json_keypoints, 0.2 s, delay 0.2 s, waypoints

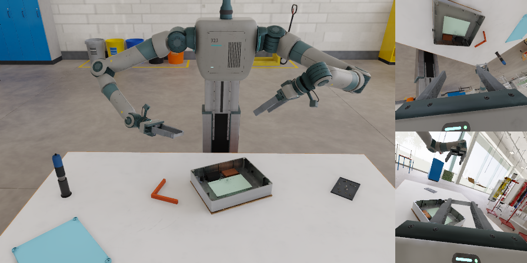R 412 -233 268, 49 87 -3, 85 -47 24, 59. L 478 138 414, -36 -62 -69, 74 -64 19, 96. Base. Camera 1604 -110 896, -89 -2 -46, -2 100 -1
{"right": {"points": [352.5, -337.2, 271.4, 378.4, -214.2, 258.4, 445.4, -251.8, 277.5]}, "left": {"points": [521.9, 212.1, 497.5, 521.7, 100.3, 424.9, 435.1, 174.8, 403.4]}, "base": [0.0, 0.0, 0.000]}

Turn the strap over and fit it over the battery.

{"right": {"points": [365.3, -237.2, 283.4, 390.0, -113.9, 301.4, 456.6, -158.7, 323.9]}, "left": {"points": [530.5, 169.3, 504.7, 524.2, 48.7, 448.3, 439.5, 122.8, 419.1]}, "base": [-0.2, 0.4, 0.000]}
